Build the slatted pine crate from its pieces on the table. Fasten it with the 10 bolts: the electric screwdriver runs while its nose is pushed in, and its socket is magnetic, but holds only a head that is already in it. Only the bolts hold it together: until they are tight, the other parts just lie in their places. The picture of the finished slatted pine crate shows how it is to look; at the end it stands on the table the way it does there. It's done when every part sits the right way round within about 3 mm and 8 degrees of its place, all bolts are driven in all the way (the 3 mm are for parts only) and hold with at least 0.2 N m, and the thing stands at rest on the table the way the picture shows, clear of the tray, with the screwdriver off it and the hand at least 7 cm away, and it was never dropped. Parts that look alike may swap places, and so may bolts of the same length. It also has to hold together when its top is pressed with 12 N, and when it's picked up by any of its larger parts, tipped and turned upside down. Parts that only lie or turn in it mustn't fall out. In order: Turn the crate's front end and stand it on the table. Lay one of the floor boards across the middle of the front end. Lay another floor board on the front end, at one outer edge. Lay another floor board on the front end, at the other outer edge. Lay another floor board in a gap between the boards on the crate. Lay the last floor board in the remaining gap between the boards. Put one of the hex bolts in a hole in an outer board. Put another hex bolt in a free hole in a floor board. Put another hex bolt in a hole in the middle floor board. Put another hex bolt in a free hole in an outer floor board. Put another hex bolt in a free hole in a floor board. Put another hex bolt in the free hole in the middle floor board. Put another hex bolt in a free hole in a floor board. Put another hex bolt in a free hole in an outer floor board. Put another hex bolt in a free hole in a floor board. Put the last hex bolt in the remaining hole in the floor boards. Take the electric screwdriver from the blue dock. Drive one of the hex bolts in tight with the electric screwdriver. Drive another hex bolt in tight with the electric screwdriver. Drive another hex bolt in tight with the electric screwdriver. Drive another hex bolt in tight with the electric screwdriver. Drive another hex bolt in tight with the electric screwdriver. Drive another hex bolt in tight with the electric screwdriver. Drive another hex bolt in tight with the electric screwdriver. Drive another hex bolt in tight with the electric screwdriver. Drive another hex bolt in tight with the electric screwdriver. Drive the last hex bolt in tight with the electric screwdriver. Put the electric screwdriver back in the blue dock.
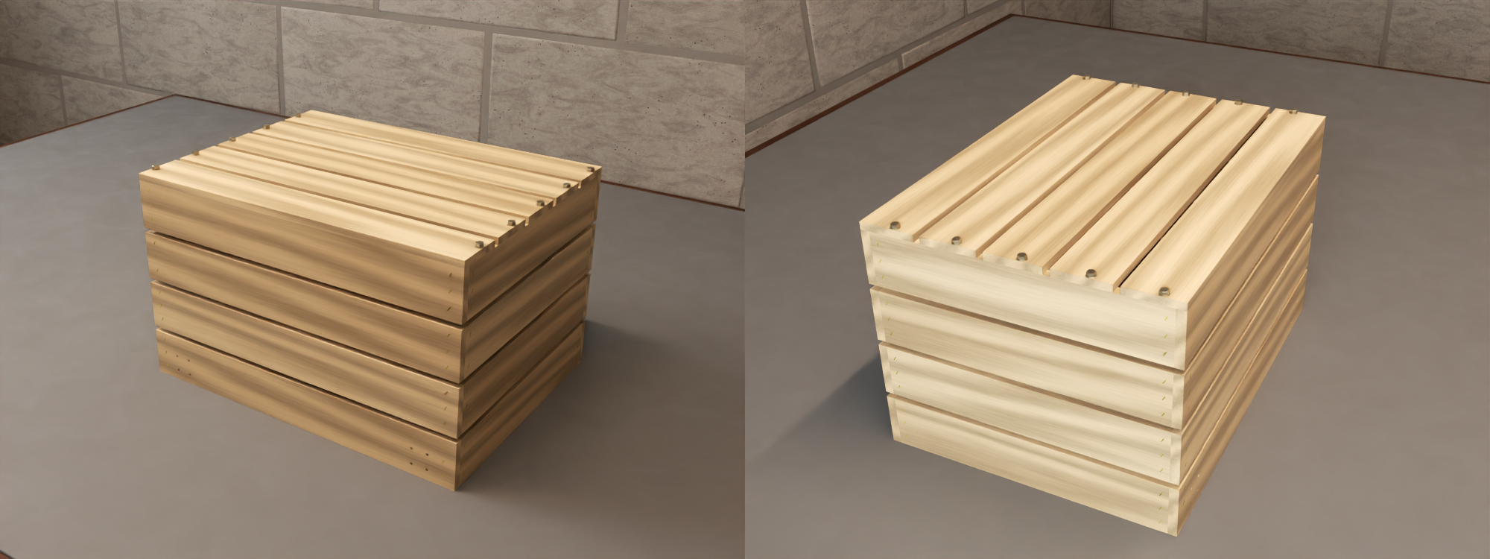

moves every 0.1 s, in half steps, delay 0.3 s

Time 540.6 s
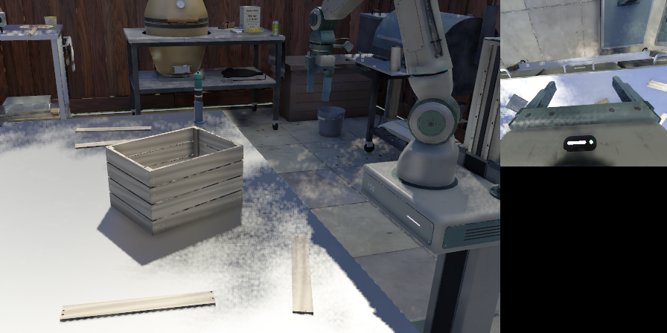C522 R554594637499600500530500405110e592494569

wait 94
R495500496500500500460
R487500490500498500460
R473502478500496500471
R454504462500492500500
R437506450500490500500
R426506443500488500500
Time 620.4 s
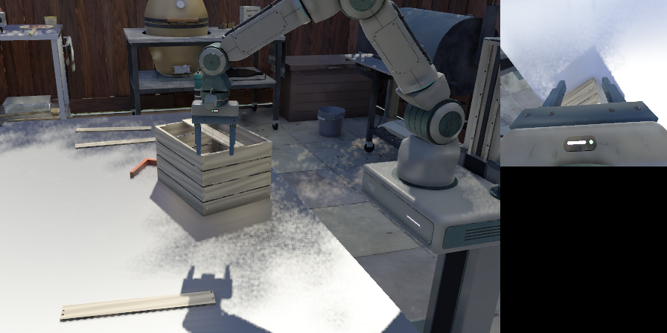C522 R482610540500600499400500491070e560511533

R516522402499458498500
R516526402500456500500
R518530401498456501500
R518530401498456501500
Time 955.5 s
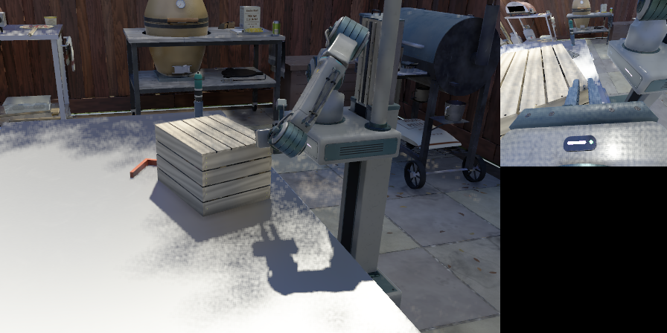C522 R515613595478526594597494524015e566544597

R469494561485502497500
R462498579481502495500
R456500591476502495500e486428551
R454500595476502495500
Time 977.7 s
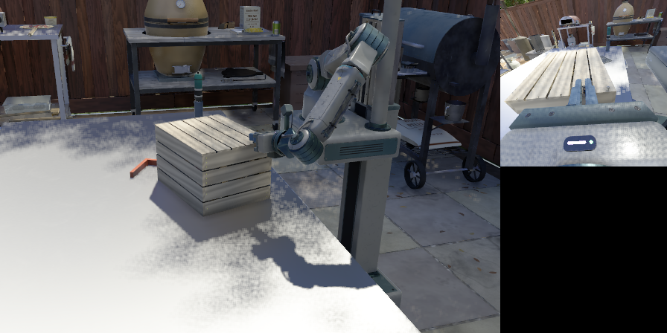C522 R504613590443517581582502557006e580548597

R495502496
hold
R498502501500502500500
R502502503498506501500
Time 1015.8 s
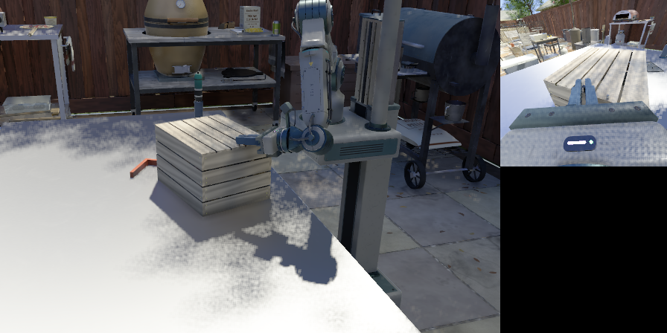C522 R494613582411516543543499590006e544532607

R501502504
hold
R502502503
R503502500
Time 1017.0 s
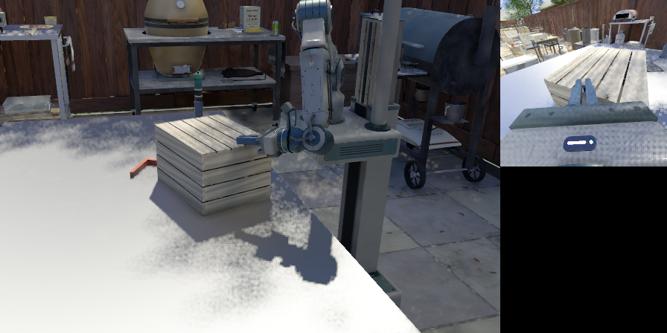C522 R494613582411516543544499590006e544532607

R494502502
R495502504
R495502504
R495502504
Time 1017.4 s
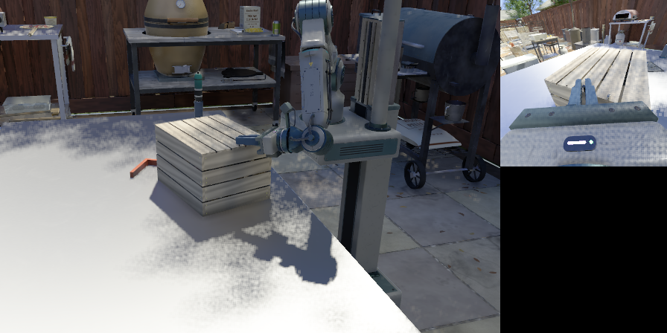C522 R494613581411516543544499590006e544532607

R496502505
R495502506
R496502508
hold
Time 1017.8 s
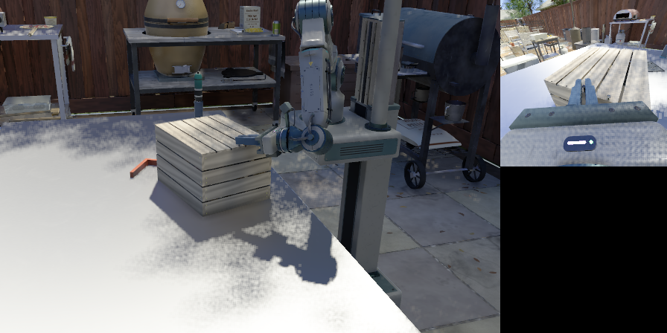C522 R494613582411516543543499590006e544532608

R499502506
hold
R503504500
R506502498
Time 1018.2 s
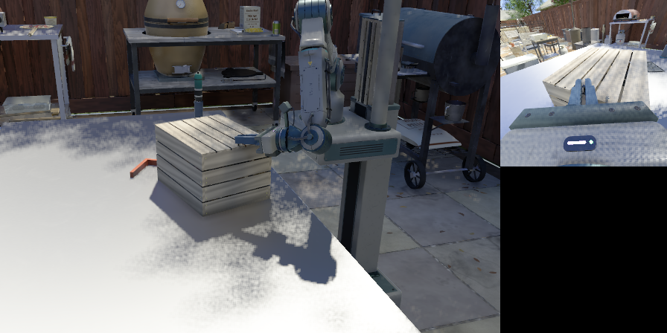C522 R493613583411516543543499590006e544531608

R509502498
R508504497
R505502496
R506502495
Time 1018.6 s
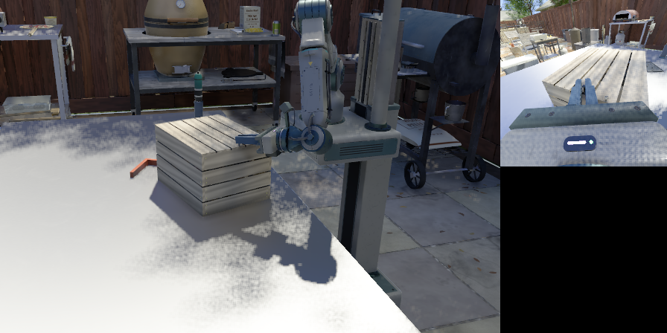C522 R494613583411516543544499590006e544531608

R505502496
R500502497
hold
R496502498
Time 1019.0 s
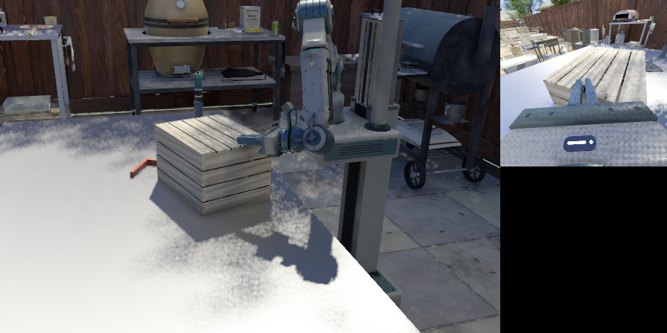C522 R495613582411516543543499590006e545532607

hold
R496504498
hold
R496502498
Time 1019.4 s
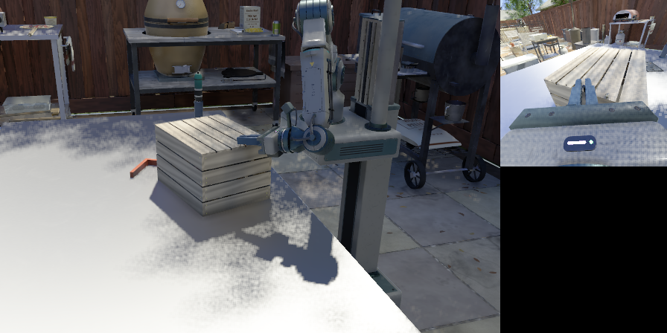C522 R495613582411516543543499590006e545532607

R493502498
R493502500
R494502502
hold
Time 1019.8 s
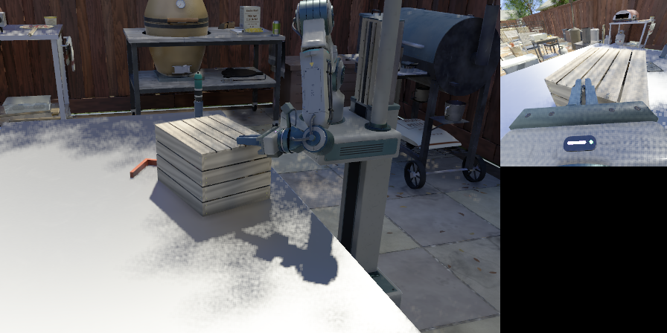C522 R494613581411516543543499590006e545532607

R495502504
R494502505
R495502506
hold
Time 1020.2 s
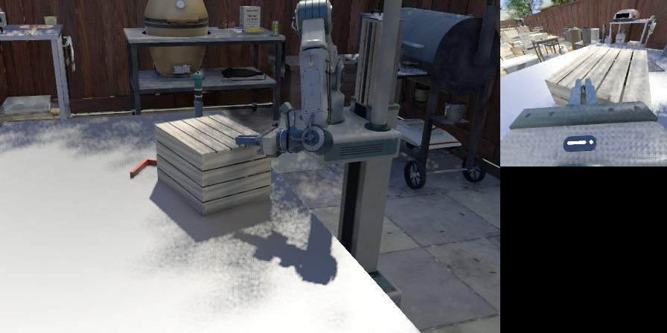C522 R494613581411516543543499590006e544532607

R499502506
hold
hold
R501502504
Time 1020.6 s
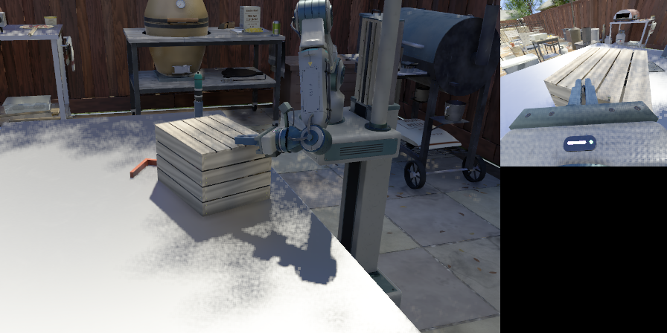C522 R493613582411516543543499590006e544532608

hold
R502502503
R504502502
hold
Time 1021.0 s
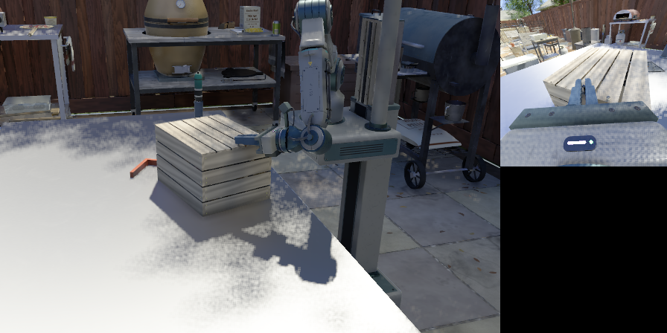C522 R493613583411516543543499590006e544532608

R504504502
R504502499
R504502499
R504502499
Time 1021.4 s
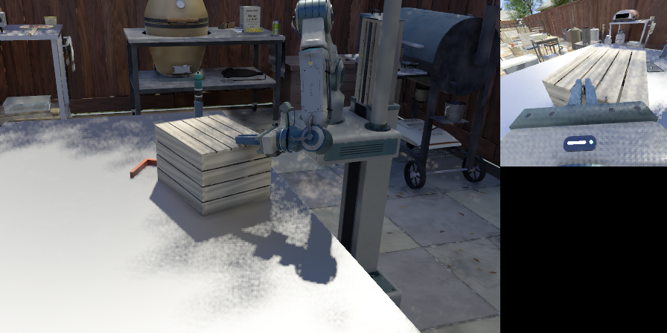C522 R494613583411516543543499590006e544531608

R504502499
R503504498
R503502498
R503502498
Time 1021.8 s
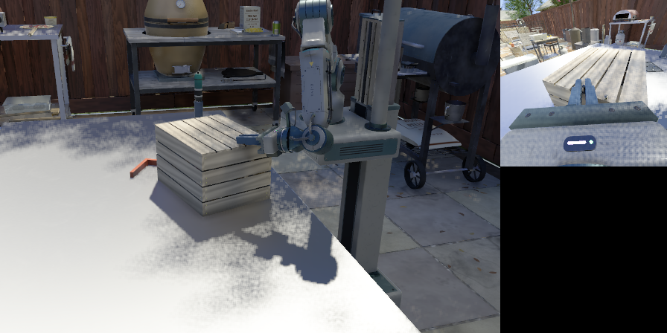C522 R494613583411516543543499590006e544531608

R502502496
R499502496
R498502497
R496502498
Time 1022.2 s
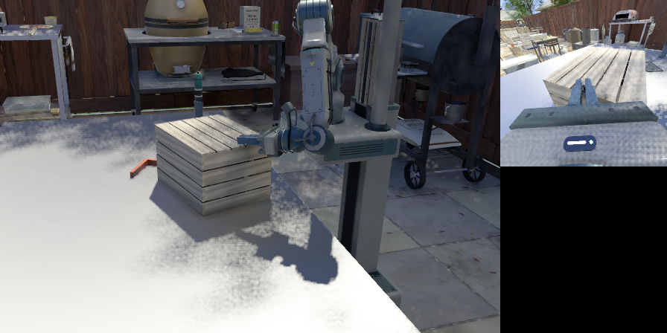C522 R495613582411516543543499590006e545532607

hold
R493504500
R491502502
hold
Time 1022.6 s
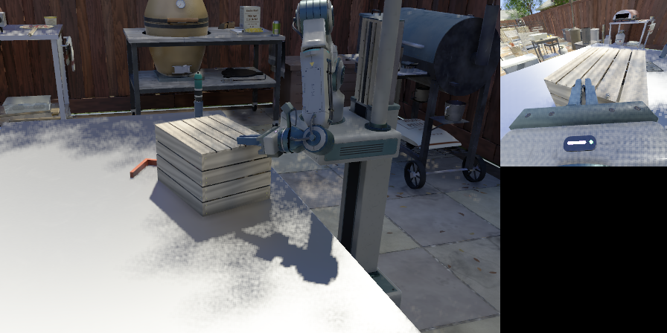C522 R495613582411516543544499590006e545532607

R494502505
R498502501
hold
R498504501
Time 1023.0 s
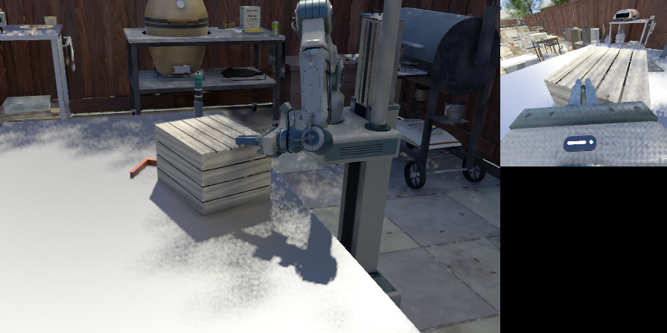C522 R494613582411517543543499590006e544532607

hold
R500502500
R500504500
hold
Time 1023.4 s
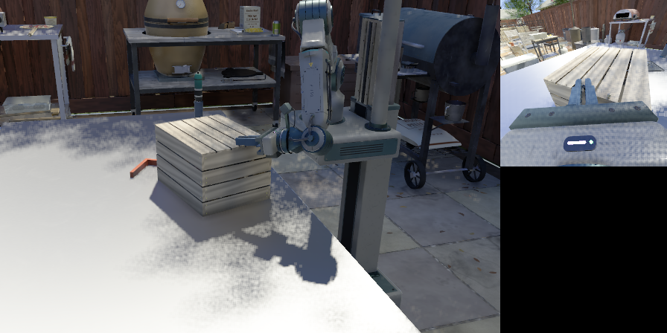C522 R494614582411517543543499590006e544532607

R498502501499500498500
R498502501
R498504501
R500504500500500497500
